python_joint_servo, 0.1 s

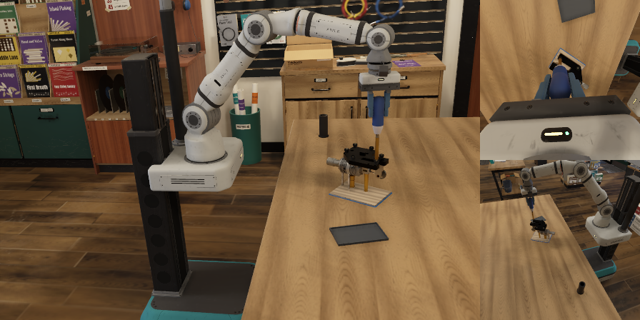R joints 15 34 67 -1 79 -112, 666 -170 316, 0 -1 -100, -99 -12 0, 34. Torso joints 455. Base. Camera 529 -1617 758, -19 91 -38, 98 18 -7
arm.servo_j([0.269, 0.601, 1.164, -0.014, 1.373, -1.953])
arm.gripper.move(0.034)
torso.move(0.455)
base.move(0.000, 0.000, 0.000)

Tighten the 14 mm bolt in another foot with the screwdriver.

arm.servo_j([0.268, 0.602, 1.165, -0.014, 1.371, -1.953])
arm.gripper.move(0.000)
